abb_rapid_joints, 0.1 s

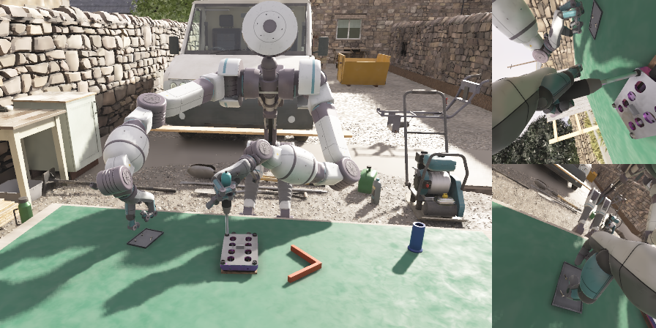R joints 111 33 -106 43 -61 106 28, 786 -392 47, -3 1 -100, -94 33 4, 16, tips 24 33 133, 26 84 135, 9 54 93. L joints 69 19 -49 104 7 -51 -37, 853 -71 182, 90 19 -40, -22 98 -3, 0, tips 84 -119 98, 30 -39 90, 7 -40 73. Torso joints 425. Base. Camera 1922 126 689, -94 -12 -33, -13 99 0
T_ROB_R: MoveAbsJ [110.6,33.3,-106.3,43.5,-61.0,105.8,28.2], vmax, fine, tool0;
T_ROB_R: g_MoveTo 16.1;
T_ROB_R: Set_thumb [24.2,32.5,133.0];
T_ROB_R: Set_index [25.7,83.7,135.0];
T_ROB_R: Set_middle [8.5,54.5,93.0];
T_ROB_L: MoveAbsJ [69.1,18.7,-49.5,103.7,6.8,-51.1,-37.1], vmax, fine, tool0;
T_ROB_L: g_MoveTo 0.0;
T_ROB_L: Set_thumb [84.0,-118.6,97.5];
T_ROB_L: Set_index [30.4,-38.7,90.0];
T_ROB_L: Set_middle [7.3,-40.3,72.8];
Set_torso [425.5];
Set_base [0.0,0.0,0.0];

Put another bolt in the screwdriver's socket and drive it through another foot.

T_ROB_R: MoveAbsJ [110.5,33.2,-106.3,43.3,-61.0,105.8,28.1], vmax, fine, tool0;
T_ROB_R: Set_thumb [24.2,32.3,133.0];
T_ROB_R: Set_index [25.2,83.2,134.9];
T_ROB_R: Set_middle [8.5,54.5,93.1];
T_ROB_L: MoveAbsJ [70.2,18.7,-49.4,104.1,8.4,-52.6,-37.4], vmax, fine, tool0;
T_ROB_L: Set_thumb [82.9,-118.3,97.8];
T_ROB_L: Set_index [31.1,-38.8,82.5];
T_ROB_L: Set_middle [7.2,-45.2,71.0];
